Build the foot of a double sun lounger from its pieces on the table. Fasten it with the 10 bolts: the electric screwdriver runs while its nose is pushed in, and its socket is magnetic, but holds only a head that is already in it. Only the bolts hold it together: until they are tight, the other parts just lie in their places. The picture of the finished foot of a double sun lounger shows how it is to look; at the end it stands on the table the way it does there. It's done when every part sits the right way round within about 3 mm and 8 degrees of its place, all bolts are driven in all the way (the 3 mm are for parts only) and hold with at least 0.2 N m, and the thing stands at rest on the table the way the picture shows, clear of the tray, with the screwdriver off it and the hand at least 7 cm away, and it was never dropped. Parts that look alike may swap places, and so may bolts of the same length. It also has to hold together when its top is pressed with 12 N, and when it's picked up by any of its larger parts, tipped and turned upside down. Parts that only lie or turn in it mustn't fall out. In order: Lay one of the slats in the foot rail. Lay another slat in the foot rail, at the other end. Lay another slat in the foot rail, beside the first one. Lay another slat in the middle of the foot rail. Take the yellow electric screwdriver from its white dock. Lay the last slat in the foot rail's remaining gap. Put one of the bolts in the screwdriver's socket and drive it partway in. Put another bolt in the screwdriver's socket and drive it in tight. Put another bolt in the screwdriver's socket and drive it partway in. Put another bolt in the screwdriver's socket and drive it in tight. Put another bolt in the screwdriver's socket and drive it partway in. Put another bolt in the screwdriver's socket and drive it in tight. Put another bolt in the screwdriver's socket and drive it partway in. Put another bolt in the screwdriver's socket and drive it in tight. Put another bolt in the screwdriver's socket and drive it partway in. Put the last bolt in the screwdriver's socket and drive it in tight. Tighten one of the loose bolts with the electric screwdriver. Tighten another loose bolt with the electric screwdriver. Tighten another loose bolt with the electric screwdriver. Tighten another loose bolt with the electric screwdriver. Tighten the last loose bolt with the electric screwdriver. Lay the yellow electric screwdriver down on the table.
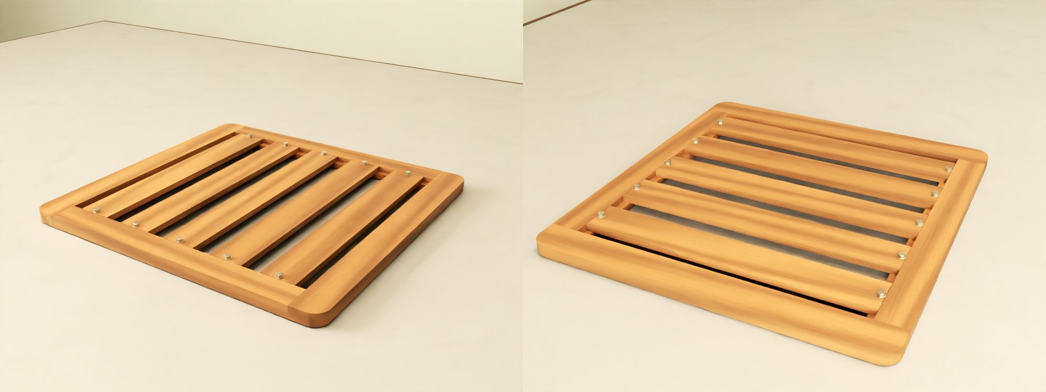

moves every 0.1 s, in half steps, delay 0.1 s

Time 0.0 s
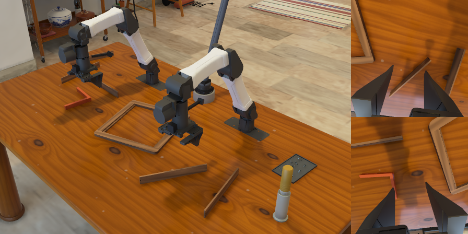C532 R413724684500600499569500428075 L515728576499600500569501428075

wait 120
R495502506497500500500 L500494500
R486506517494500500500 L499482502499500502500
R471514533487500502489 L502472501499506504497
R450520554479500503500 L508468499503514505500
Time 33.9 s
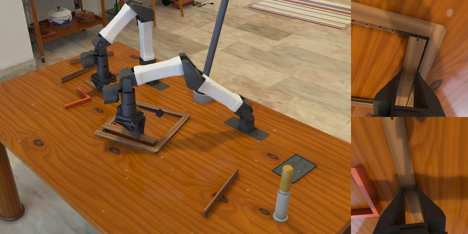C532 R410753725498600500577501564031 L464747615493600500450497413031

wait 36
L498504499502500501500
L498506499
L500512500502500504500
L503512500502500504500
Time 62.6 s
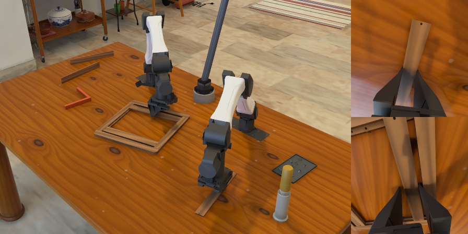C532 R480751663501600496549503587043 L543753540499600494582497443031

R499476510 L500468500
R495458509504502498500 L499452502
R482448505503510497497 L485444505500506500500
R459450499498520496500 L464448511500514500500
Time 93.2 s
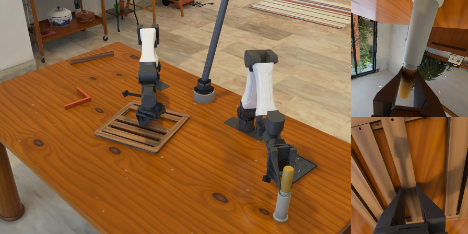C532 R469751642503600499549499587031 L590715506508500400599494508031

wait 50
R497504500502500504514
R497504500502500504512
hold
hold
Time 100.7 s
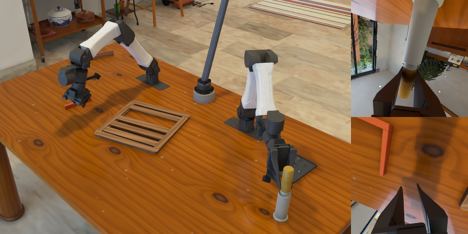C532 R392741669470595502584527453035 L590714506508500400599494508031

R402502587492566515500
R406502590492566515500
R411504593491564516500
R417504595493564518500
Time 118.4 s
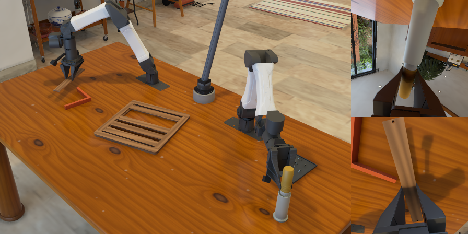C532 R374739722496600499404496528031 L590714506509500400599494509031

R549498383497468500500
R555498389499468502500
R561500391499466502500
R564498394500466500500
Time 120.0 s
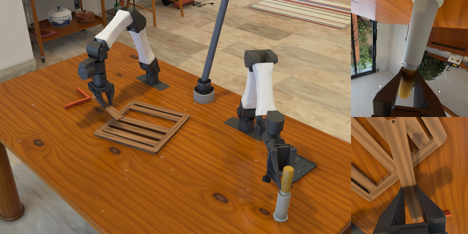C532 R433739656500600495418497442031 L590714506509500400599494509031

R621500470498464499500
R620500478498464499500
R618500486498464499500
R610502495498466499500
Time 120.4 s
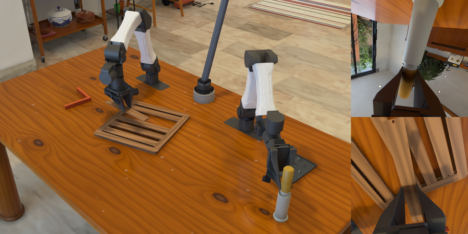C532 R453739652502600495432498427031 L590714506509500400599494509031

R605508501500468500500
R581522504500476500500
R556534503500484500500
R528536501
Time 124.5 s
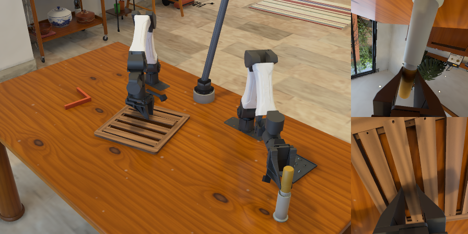C532 R475749652503600495450498413031 L590714506509500400599494509031

R497510500
R499512502502500504500
R499512502503500505500
R497510503
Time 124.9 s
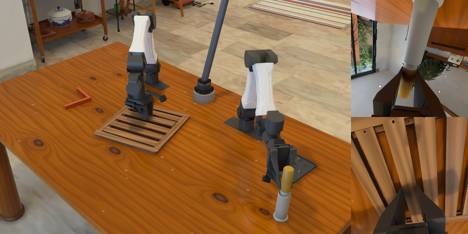C532 R474750652502600495451497413031 L590714506509500400599494509031

hold
hold
R496504502
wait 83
L501504498
R496504505 L500492494496500499500
R496506505503502503515 L499480492491502498500
R498506506503502503512 L501478493
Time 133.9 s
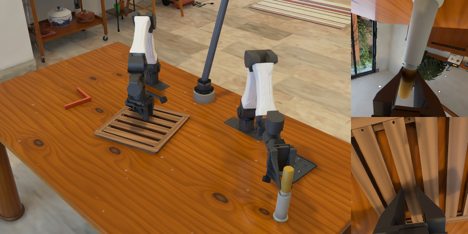C532 R474751652501600496451497413035 L590714506509500400599494509031

L498478493
R497502503502500501500
R496500502 L500478494491500498500
R496492502 L500470494
R499480502 L501458496489500498500
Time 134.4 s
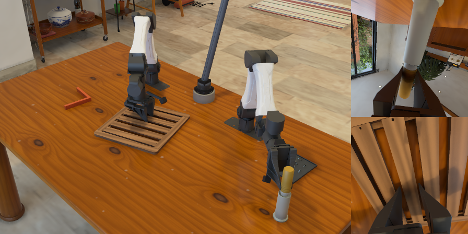C532 R474751652501600497450498413043 L590714505508500400599494508031

R500460500498498499500 L500440500487500497500
R504440498500498494500 L500418500483500496500
R520418499499494483500 L501388498
R535406499498492469500 L498370499
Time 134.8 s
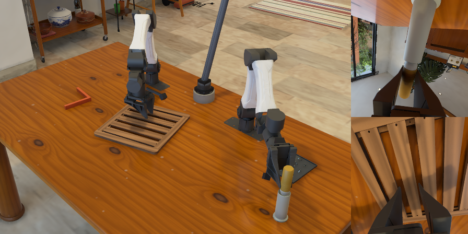C532 R474745652502600496451498413043 L590712506508503400599493508031

R548398497495488454500 L497368500483500498500
R556396493492486442512 L496368505
R558392492486486434500 L484376512489504498500
R553392491480488429507 L466392521489508498500
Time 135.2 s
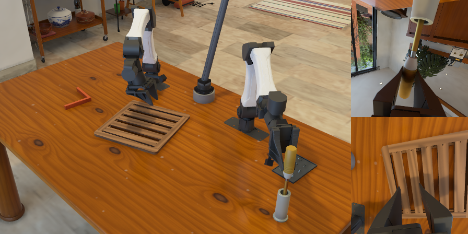C532 R484725651534594494459509409055 L589691507508498400599493508031

R542390489474490427500 L435422529490516499500
R527394487470492428500 L407448530490524499500
R513404485466494433500 L385462535489530501500
R502420483466498439500 L378468537489534501500
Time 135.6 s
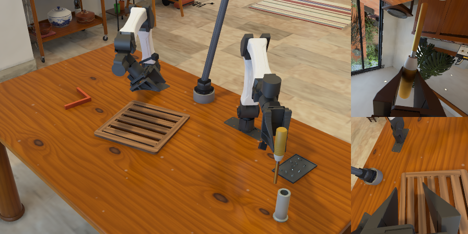C532 R490707649568571485468510406061 L579682512499498400600493499031

R496440486473500452500 L376474545489534501500
R495460490479502466500 L376478551489536501500
R495480493 L376482557490536502500
L378480558490536502500
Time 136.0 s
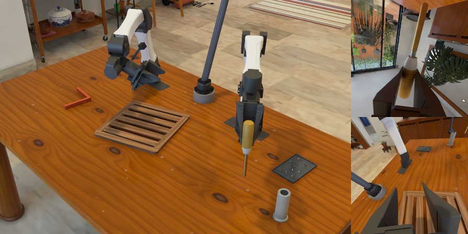C532 R490695646587541474471502404061 L553682521476498403597493476031

L384482563489536504500
L390484571489536504500
L395484581489536504500
L398482586489536504500
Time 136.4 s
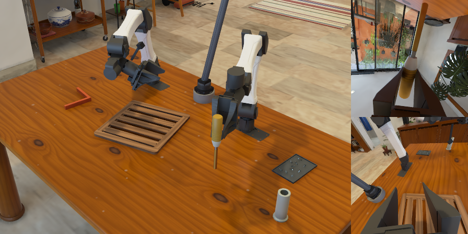C532 R490694646588540473470501404061 L535684532457499410590494457031

L404482592489538506500
L416484594489538506500
L420484600489538506500
L424482609489540506500
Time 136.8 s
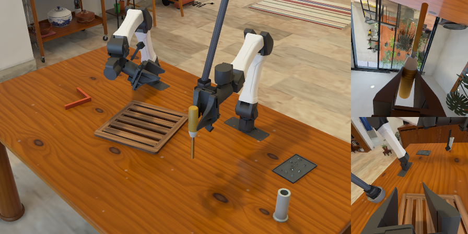C532 R490694646588540473470501404061 L517687549437499422578494437031

L427482614491540508500
L433484614491540508500
L440490615492540506500
L447492618493542508500
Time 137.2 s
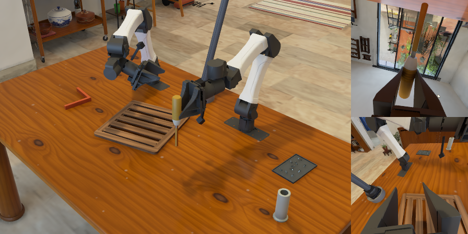C532 R490694646588540473470501404061 L502689572418498443557494418031

L457494622493542508500
L466496627493542508500
L473498628495542509500
L478498629495542509500
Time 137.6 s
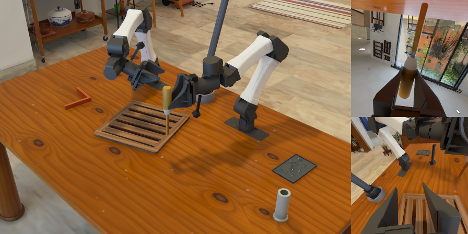C532 R490694646588540473470501404061 L496692593407499463537494407031

L486496629495544509500
L496496629495546509500
L507500626496546510500
L516504625498546509500
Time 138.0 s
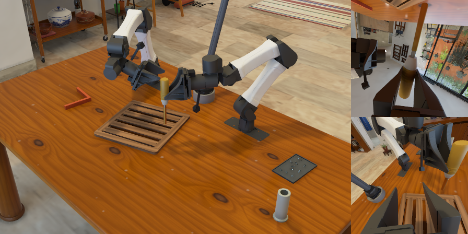C532 R490694646588540473470501404061 L494696619400498494507494400031

L520504621498544509500
L520502611498542509500
L517498587498532509500
L513494562498524509500
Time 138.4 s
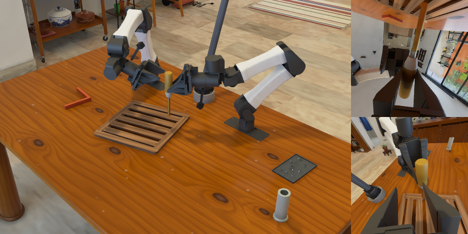C532 R490694646588540473470501404061 L497700639402499518483495402031

L505486534
L501482514
hold
hold
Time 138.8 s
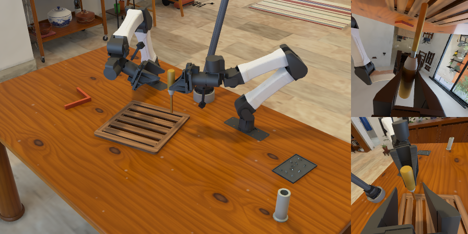C532 R490694646588540473470501404061 L499702647404499528472494404031

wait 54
R504498498
R514498496
R525498493500500500500
R539498489
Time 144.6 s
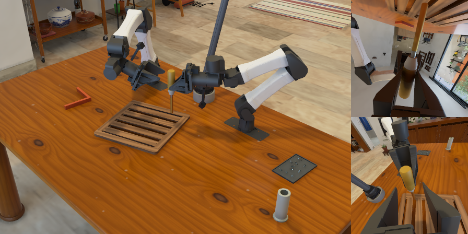C532 R492694646588540473471501404061 L499702647404499528472494404031

R545502488502500501480
R542504491
R535506493
R527504494
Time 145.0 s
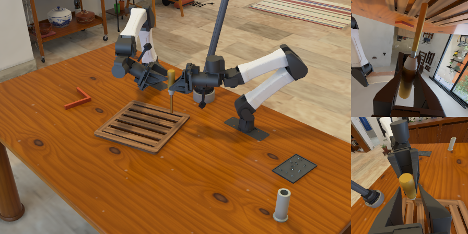C532 R499695644588540474471502404041 L499702647404499528472494404031

R518504495
R510502498
hold
R500500500
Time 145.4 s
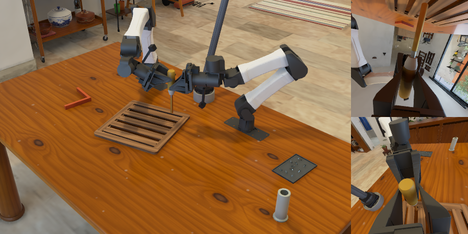C532 R502695643588540474471502404041 L499702647404499528472494404031

R500500500499502502460
R500500500499502502460
R498502499499502502465
hold
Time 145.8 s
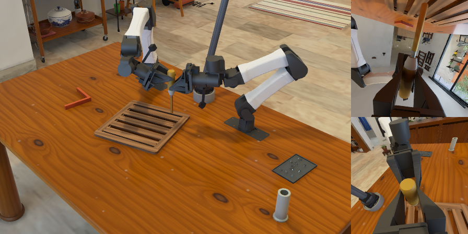C532 R502695643588540473470501405031 L499702646404499527473494404031

R500502497502500501500
hold
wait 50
R500498500498500499500 L498484499499502507500
R500490500498500496500 L500494497499500504527
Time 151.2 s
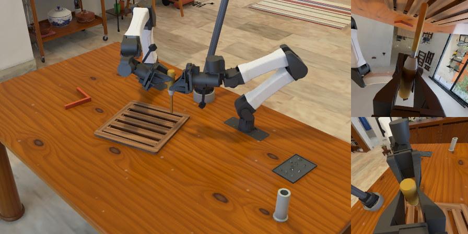C532 R502695643588540474470501404031 L499702646404499527473494404031

R502488501497500495500 L500496500497502503500
L500496500
hold
L499496502500500503500
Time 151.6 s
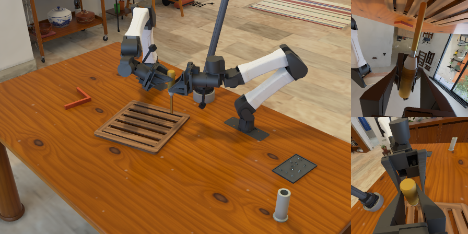C532 R502695643588540473470502405031 L499702646404499527473494404058

L506500500
L514506496500500500500
R499486502 L527508494498500499500
R495486503497498495500 L538512490
R488484508494496495500 L546514487497502497500
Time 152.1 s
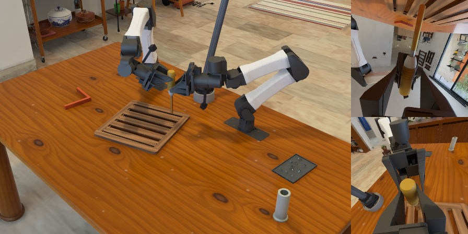C532 R502695643588540473470502405031 L502703645404499527473493404058

R480482517490496494500 L549516487497502497500
R484474534477490496500 L546508484497500497500
R494464553462484498500 L536506481498496496500
R509458569446480501500 L522506474501490493500
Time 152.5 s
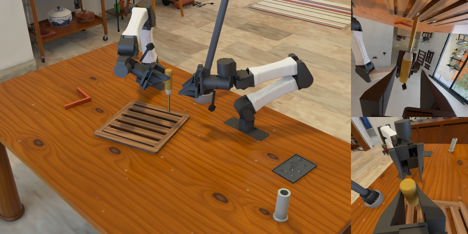C532 R499694647588540473474494404031 L510704642403501526474492404058

R521460577436476503500 L510504464504484490493
R523466568442478503500 L501504456505480488500
R518472550455484500500 L497504452505478486500
R512476529471490496500 L495504448506476484500
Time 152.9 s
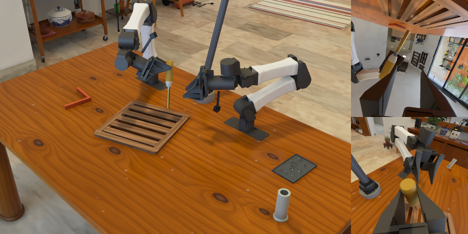C532 R501691659589537473487463408031 L512705636402505518482495402058

L496504446509474484500
R503482505 L498506445509474484500
L500508442509472484493
L504508440510472485500
